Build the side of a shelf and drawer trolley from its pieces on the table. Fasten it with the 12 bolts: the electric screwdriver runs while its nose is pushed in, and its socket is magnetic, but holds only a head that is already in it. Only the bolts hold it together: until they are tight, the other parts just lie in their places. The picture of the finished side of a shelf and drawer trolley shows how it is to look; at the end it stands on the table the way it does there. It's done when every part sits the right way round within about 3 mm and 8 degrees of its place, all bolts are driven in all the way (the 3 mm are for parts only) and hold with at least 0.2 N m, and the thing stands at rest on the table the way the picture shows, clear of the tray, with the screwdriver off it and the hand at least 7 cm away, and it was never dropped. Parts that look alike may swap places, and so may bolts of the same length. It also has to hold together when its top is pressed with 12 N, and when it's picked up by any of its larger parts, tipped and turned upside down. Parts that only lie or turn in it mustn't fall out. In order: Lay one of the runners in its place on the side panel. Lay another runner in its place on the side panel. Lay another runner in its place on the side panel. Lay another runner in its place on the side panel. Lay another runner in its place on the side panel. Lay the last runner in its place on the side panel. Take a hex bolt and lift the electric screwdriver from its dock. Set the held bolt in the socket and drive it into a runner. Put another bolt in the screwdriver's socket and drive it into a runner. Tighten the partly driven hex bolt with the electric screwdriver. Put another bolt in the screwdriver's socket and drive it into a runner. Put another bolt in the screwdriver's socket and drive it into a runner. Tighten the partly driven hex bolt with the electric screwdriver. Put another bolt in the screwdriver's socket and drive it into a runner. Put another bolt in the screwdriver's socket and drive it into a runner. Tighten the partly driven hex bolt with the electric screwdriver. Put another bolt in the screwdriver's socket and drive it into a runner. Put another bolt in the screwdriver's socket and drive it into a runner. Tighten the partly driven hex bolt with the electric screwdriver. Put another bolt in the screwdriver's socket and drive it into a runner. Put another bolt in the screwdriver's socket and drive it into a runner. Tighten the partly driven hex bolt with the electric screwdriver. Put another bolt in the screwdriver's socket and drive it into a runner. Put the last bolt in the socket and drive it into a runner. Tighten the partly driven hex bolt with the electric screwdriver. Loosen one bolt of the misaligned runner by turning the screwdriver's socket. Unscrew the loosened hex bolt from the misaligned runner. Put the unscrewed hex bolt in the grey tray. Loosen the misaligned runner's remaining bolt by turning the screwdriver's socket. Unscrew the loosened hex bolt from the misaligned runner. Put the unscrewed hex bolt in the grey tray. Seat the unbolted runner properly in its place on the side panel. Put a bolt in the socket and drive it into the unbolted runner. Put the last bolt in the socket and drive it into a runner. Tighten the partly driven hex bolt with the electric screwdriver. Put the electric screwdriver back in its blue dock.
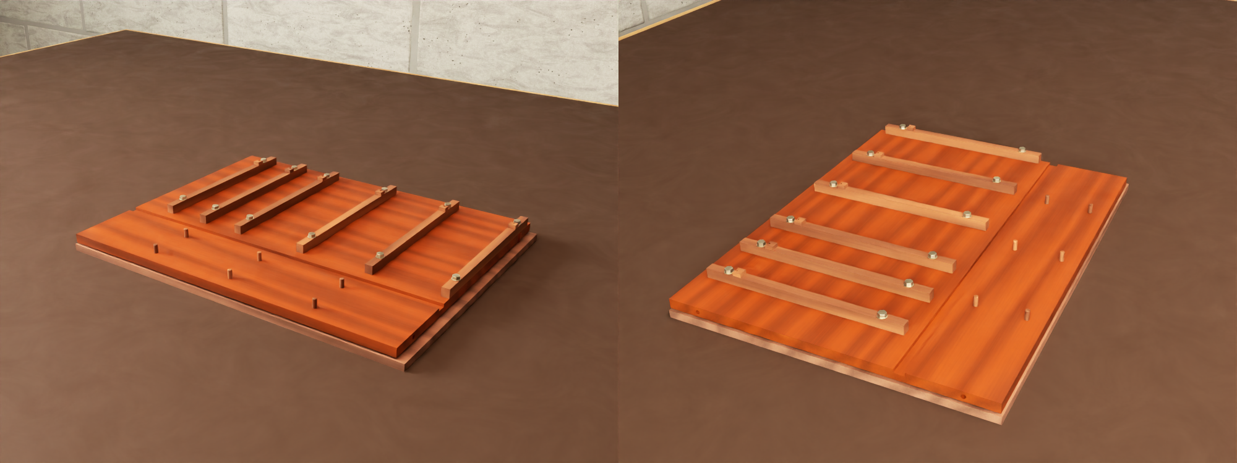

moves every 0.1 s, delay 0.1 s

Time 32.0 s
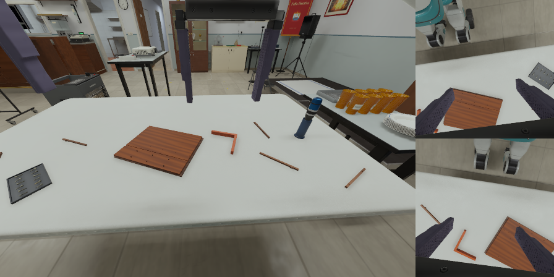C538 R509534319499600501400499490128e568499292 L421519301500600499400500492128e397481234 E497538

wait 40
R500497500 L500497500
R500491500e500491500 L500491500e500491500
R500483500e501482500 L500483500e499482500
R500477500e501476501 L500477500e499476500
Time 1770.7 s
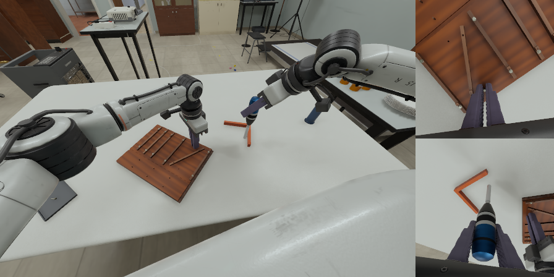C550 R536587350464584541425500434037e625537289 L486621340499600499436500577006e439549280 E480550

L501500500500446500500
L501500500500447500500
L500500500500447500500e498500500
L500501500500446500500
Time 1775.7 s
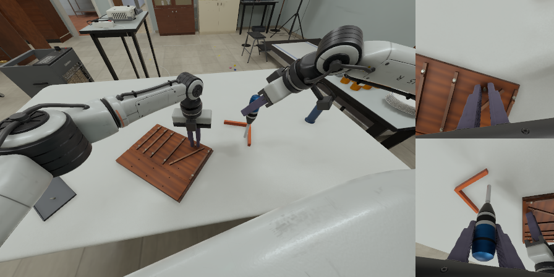C550 R536585350464584541425500434037e625537289 L486620337499600501599501487014e439545281 E480550

L500500500500507500500
hold
L500499500500500500486
hold
hold
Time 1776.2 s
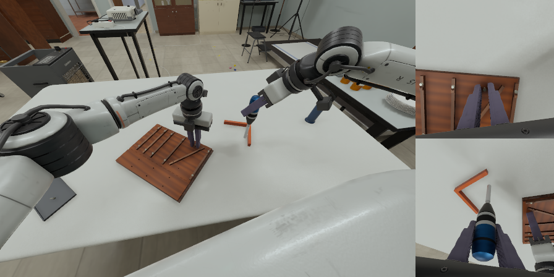C550 R536586350464584541425500434037e625537289 L486620337499600501596501474014e439546281 E480550

hold
hold
hold
L500500500500491500500
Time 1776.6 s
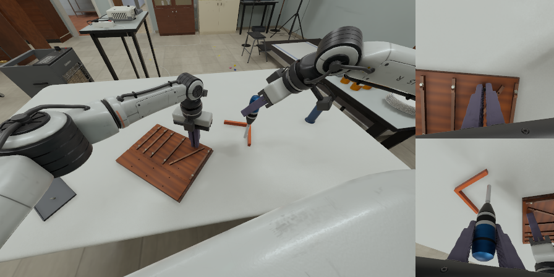C550 R536586350464584541425500434037e625537289 L486620337499600501596501474006e439546281 E480550

L500500500500470500500
L500500499500453500500
L500500500500447500500
L500500500500446500500e500499500
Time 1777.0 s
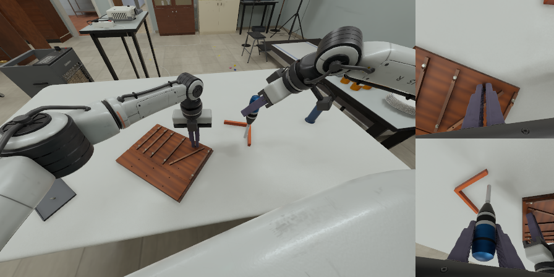C550 R536586350464584541425500434037e625537289 L486620338499600501599501515006e439547281 E480550

Re500499500 L500500499500446500500
L500500499500446500500
L500500499500446500500
L500500499500446500500
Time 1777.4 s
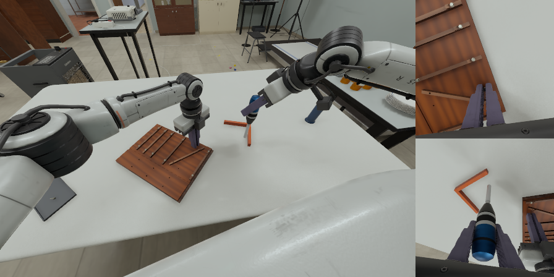C550 R536586350464584541425500434037e625537289 L487620339499600500556501583006e439546281 E480550

L501500499500446500500
L501500499500446500500e501500500
L501500499499447500500
L501500499499447499500
